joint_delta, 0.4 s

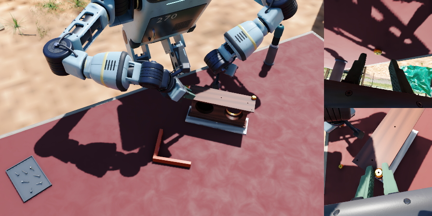R joints 109 58 -81 110 -65 57 -47, 487 -150 903, 0 71 -71, 100 0 0, 17. L joints 128 5 -123 102 115 -96 28, 346 123 798, -36 60 -71, -86 -50 1, 44. Torso joints 352. Base. Camera 1165 -598 1727, -60 30 -74, 44 90 0

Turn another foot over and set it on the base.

R500500500500500501501483 L500504498505498502501500
